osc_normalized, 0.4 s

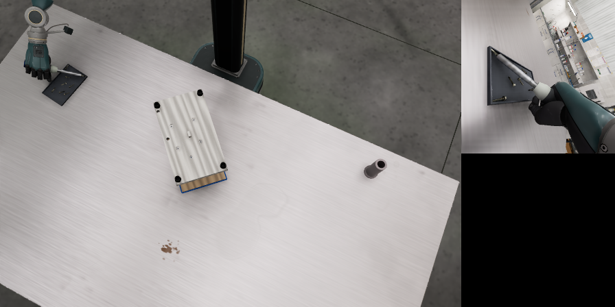R 556 -458 15, 45 -17 -88, 72 66 24, 0, tips 35 64 102, 20 38 68, 6 37 68, -9 32 64, -22 31 61. Base. Camera 885 477 1310, -28 -13 -95, -44 90 1

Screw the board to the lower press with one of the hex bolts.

[0.000, 0.008, 0.017, 0.000, 0.000, 0.000, 1.00, 0.000, 0.000, 0.000, 0.000, 0.000, 0.000, 0.000, 0.000, 0.000, -0.009, -0.005, 0.001, 0.000, 0.000, 0.000, 0.000, 0.000, 0.000]
